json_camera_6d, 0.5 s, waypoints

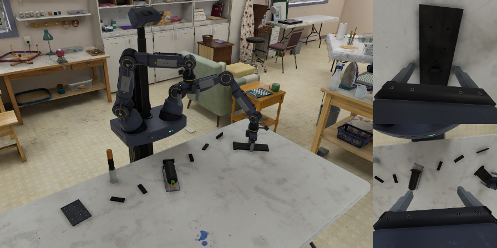R 13 -128 1549, -1 87 50, 81 -29 52, 110. L 443 150 1902, -2 87 49, -10 49 -87, 100. Base. Camera 1081, 1 -87 -50
{"right": {"position": [0.013, -0.128, 1.549], "rotation": [-0.592, -0.409, 0.694, 0.806, -0.288, 0.518], "gripper": 0.110}, "left": {"position": [0.443, 0.150, 1.902], "rotation": [0.994, 0.069, -0.079, -0.103, 0.489, -0.866], "gripper": 0.100}, "base": [0.000, 0.000, 0.000]}

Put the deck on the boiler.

{"right": {"position": [0.013, -0.128, 1.549], "rotation": [-0.592, -0.410, 0.694, 0.806, -0.287, 0.518], "gripper": 0.110}, "left": {"position": [0.442, 0.150, 1.902], "rotation": [0.995, 0.067, -0.080, -0.103, 0.489, -0.866], "gripper": 0.060}, "base": [0.000, 0.000, 0.000]}
